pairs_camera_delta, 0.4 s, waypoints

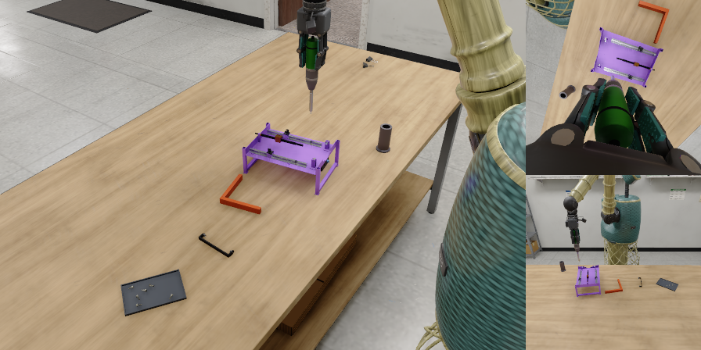R 141 -330 1383, 3 79 61, -89 -27 38, 35. Base. Camera 946, -3 -79 -61

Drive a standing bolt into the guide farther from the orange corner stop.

position x=-63 y=-24 z=+28 rotation rx=+0.3 ry=-0.3 rz=+0.3 grip=-35 | base forward=+0 left=+0 turn_left=+0.0
